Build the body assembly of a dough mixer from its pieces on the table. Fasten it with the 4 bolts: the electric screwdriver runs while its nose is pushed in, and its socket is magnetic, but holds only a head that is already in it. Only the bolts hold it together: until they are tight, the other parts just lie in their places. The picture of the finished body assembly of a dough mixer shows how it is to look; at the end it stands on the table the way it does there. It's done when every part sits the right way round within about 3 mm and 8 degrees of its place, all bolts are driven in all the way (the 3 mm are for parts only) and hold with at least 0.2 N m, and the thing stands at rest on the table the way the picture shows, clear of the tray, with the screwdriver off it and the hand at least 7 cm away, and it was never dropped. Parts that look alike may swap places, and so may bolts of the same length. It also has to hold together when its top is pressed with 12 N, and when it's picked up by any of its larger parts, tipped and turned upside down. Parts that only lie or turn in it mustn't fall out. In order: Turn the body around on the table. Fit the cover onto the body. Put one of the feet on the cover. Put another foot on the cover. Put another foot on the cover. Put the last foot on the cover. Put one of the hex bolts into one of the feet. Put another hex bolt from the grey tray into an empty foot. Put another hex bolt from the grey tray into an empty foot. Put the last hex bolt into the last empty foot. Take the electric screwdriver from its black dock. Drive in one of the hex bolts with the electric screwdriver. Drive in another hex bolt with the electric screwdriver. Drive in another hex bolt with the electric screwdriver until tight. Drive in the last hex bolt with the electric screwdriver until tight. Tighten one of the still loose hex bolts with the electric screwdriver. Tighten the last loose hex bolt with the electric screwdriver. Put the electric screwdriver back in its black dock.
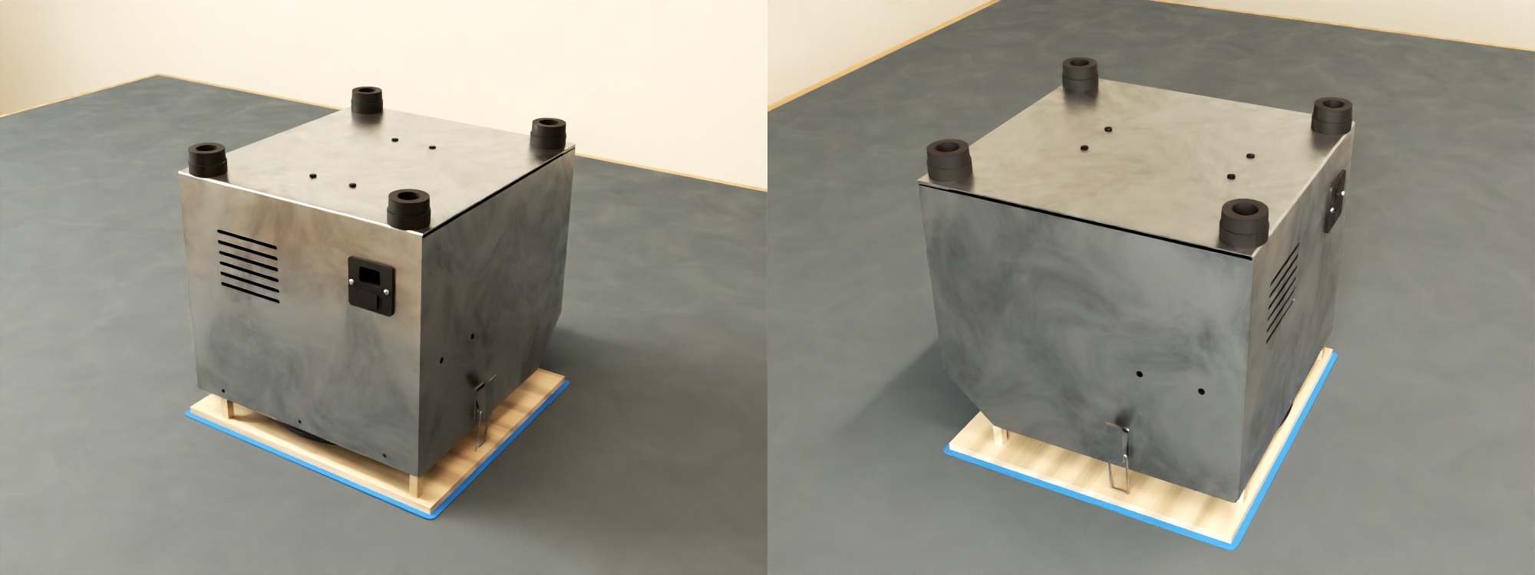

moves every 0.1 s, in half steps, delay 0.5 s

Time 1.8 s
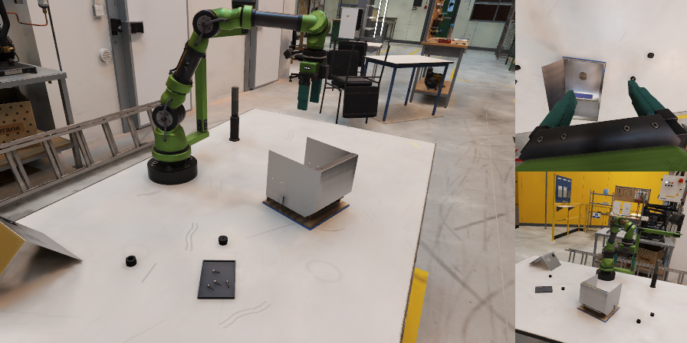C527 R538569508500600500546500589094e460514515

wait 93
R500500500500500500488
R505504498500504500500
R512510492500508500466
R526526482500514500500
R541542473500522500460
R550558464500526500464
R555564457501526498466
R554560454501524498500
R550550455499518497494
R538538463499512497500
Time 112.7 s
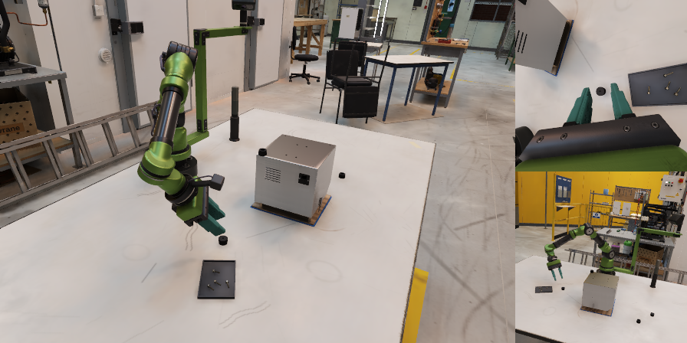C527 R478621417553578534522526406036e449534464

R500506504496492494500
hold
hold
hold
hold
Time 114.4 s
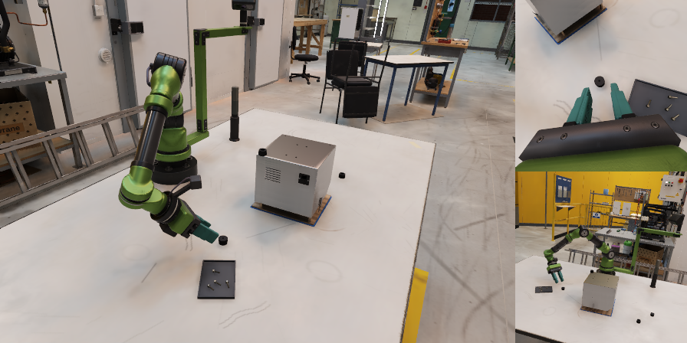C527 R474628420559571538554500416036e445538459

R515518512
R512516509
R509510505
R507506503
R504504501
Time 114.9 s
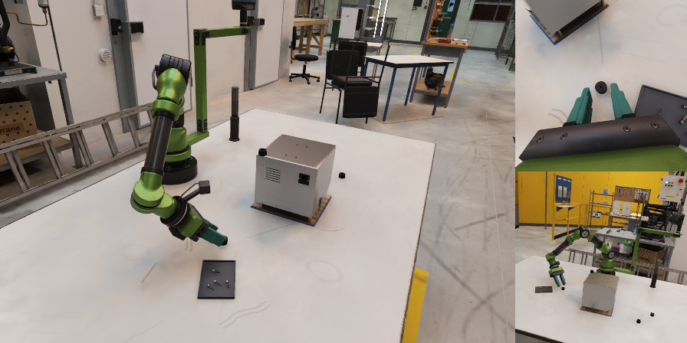C527 R479633424559571538554500416039e449540459

R502502501
hold
R500500500500500500494
hold
hold
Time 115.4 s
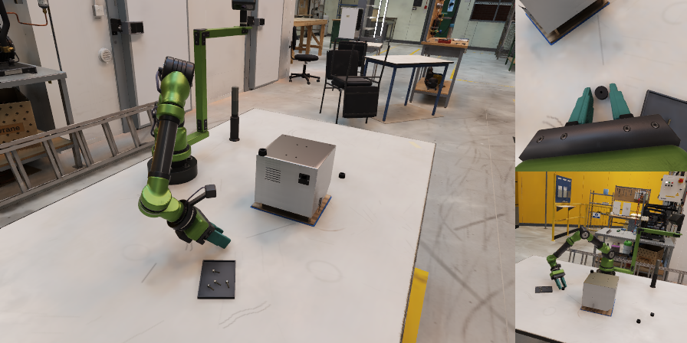C527 R481636426559571538554501416032e450541459

hold
R500500500500500500494
hold
R500500500500500500494
hold
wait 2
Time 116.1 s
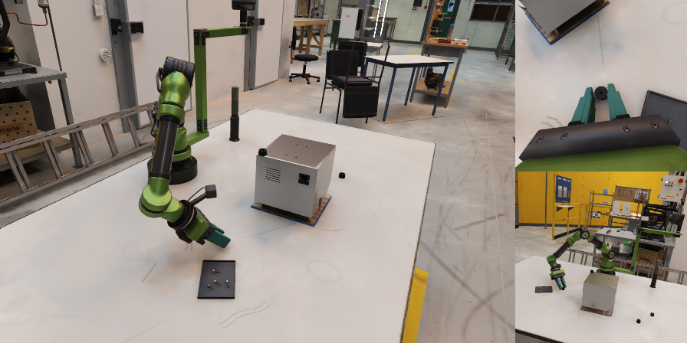C527 R481636426559571538554500416023e450541459

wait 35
R500494500
R499484502499500502500
R500466506501502513500
R502448511504504529500
R505440521504508545500
R509440531503510559500
R517454539500514566500
R524472539497516568500
R528490534494516566500
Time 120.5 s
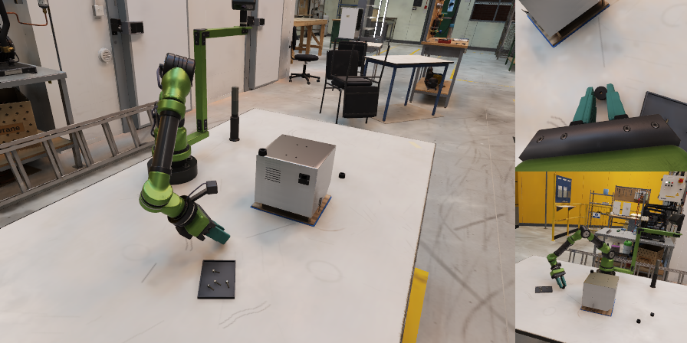C527 R481632426557573538553503415023e451537461

R530502527491518567500
R531514514486518565500
R526522504481518566500
R517528494477518564500
R511532487474516563500
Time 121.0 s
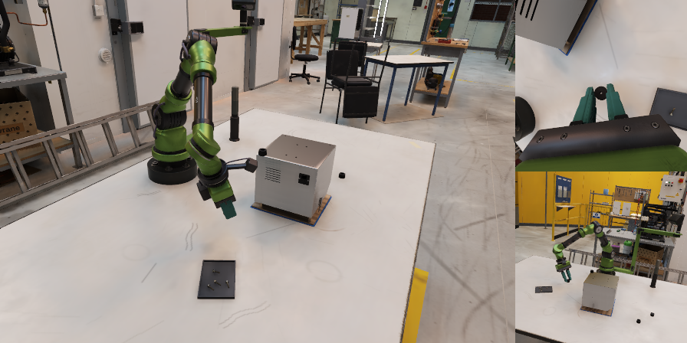C527 R486619435511593534532529410023e465527483

R503534486471514558500
R498532489469512552500
R498534493476508540500
R498534495484504524500
R499530497491502512500
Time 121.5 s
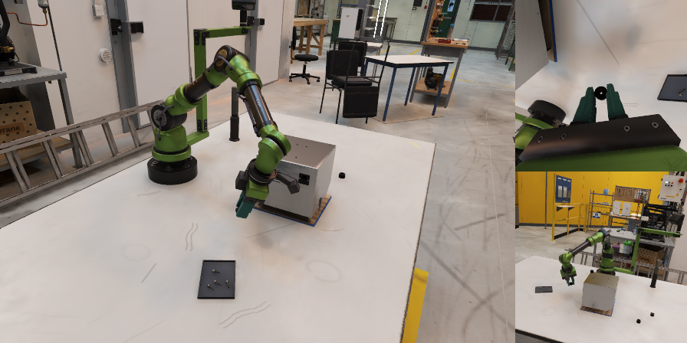C527 R492623437464590523502526403023e482539488

R500524500
R500516500
R500510500
hold
hold
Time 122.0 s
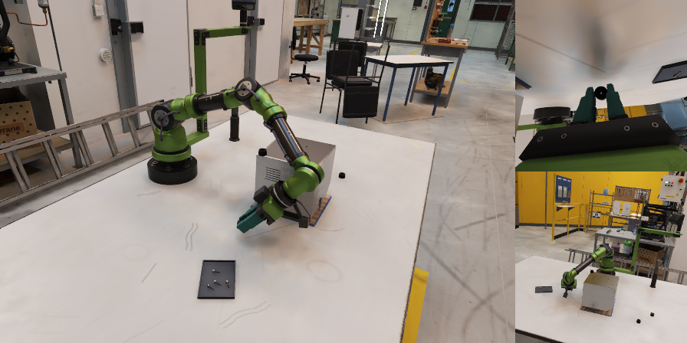C527 R492633435430571509487500401023e495560489

hold
hold
hold
R500500500500500500514
R500500500500500500510
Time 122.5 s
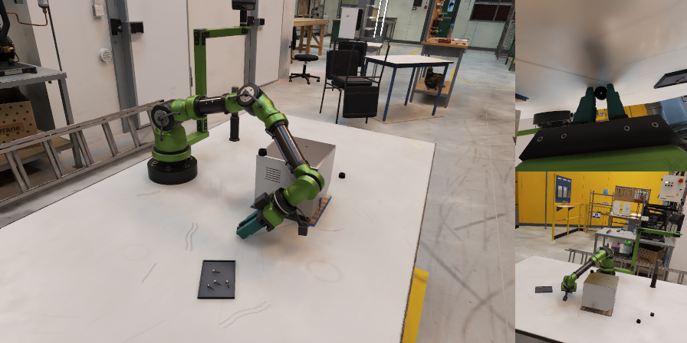C527 R492636435430571509487500401023e495561489

hold
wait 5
R500500500501500498500
R500500500500500489500
R498498499498500478500
R498498499494500461500
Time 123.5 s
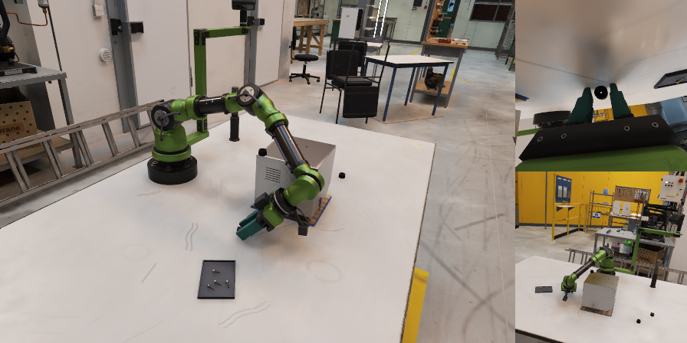C527 R492636435430571509487500401033e495561489

R498498499492500448500
R499498502493500441500
R500498500493500440500
R500498500491500439500
R500500500491500439500
R500502500493500440500
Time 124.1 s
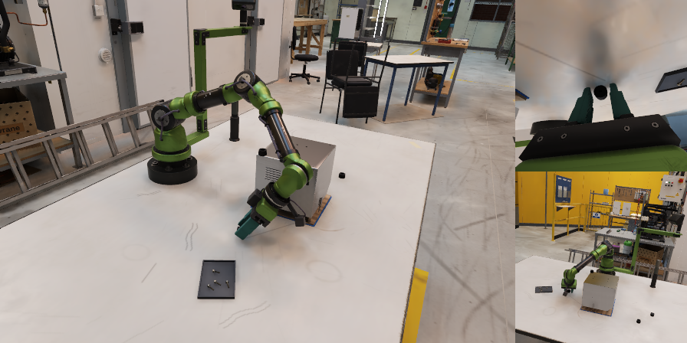C527 R492636435447584507487500401033e493553492

R498500499493500440500
R498498499491498439500
R498498499491498439500
R497500501493498441500
R498502499493500441500
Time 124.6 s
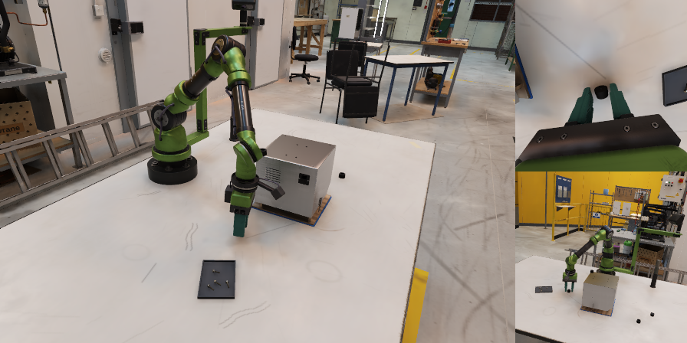C527 R491636435506600500487501401033e473528492

R499500497493500450500
R498500495494500466500
R499500497495500481500
hold
hold
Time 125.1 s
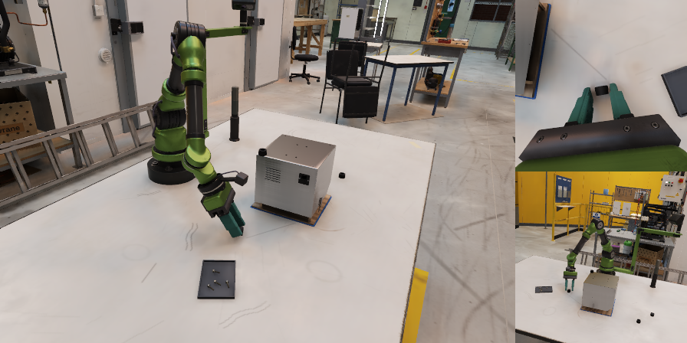C527 R491636435557582494487501401033e450522478

hold
hold
hold
hold
hold
